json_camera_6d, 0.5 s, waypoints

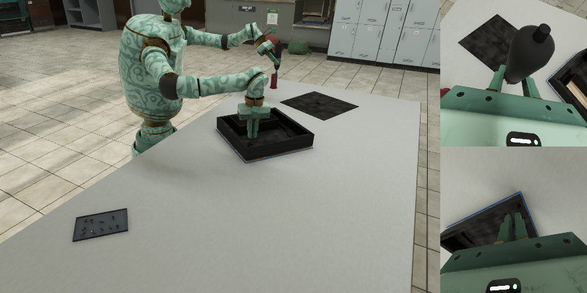R 122 -47 1152, 0 86 50, -99 9 -15, 9. L 304 -450 1611, 66 75 7, -43 45 -78, 35. Base. Camera 1407, 0 -87 -50
{"right": {"position": [0.122, -0.047, 1.152], "rotation": [0.172, 0.497, -0.851, -0.985, 0.087, -0.148], "gripper": 0.009}, "left": {"position": [0.304, -0.450, 1.611], "rotation": [0.617, -0.487, -0.618, -0.429, 0.451, -0.783], "gripper": 0.035}, "base": [0.000, 0.000, 0.000]}

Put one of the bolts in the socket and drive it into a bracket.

{"right": {"position": [0.123, -0.048, 1.154], "rotation": [0.172, 0.493, -0.853, -0.985, 0.087, -0.149], "gripper": 0.009}, "left": {"position": [0.305, -0.451, 1.613], "rotation": [0.616, -0.490, -0.617, -0.429, 0.448, -0.784], "gripper": 0.000}, "base": [-0.016, -0.039, -0.068]}
